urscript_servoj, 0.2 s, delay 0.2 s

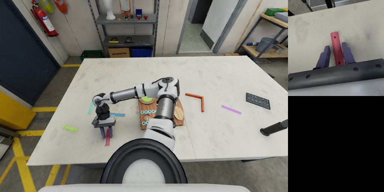R joints 24 82 -110 116 -68 80 -101, 447 215 18, -61 -8 -79, -12 99 0, 32. Torso joints 635. Base. Head 0 52. Camera 245 0 659, 62 0 -79, 0 -100 0
servoj([0.4258, 1.4338, -1.9229, 2.0180, -1.1826, 1.3955, -1.7570])
rq_move(182)
set_torso([0.635])
set_base([0.000, 0.000, 0.0000])
set_head([-0.0006, 0.9071])

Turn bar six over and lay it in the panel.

servoj([0.4228, 1.4265, -1.9277, 2.0085, -1.1840, 1.3930, -1.7596])
set_base([0.000, 0.000, -0.0004])
set_head([-0.0021, 0.9071])
